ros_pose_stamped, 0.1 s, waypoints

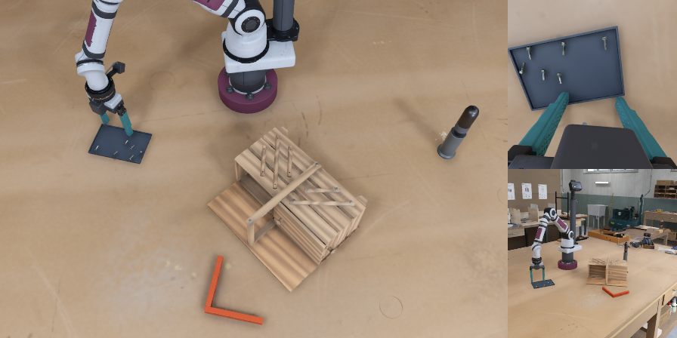R 86 -372 16, 1 0 -100, -60 -80 -1, 71. Camera 879 -82 1090, -49 5 -87, 13 99 -1
pose: {position: {x: 0.0859, y: -0.3724, z: 0.0162}, orientation: {x: -0.949, y: 0.316, z: -0.006, w: 0.001}}
gripper: {position: 0.0714}

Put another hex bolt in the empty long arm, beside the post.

pose: {position: {x: 0.0556, y: -0.3768, z: 0.0160}, orientation: {x: -0.981, y: 0.194, z: -0.002, w: 0.000}}
gripper: {position: 0.0712}
